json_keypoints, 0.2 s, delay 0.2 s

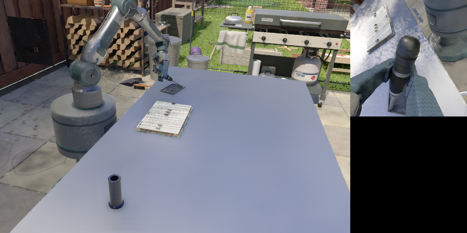R 338 335 66, 17 -66 -73, -66 47 -58, 26. Base. Camera 831 -1269 668, -21 87 -45, 97 26 4
{"arm": {"points": [317.4, 414.0, 153.8, 353.0, 324.0, 79.2, 322.2, 346.0, 52.3]}, "base": [0.0, 0.0, 0.000]}

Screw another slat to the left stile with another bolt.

{"arm": {"points": [308.5, 417.6, 145.5, 347.7, 328.0, 75.3, 334.5, 334.8, 62.0]}}
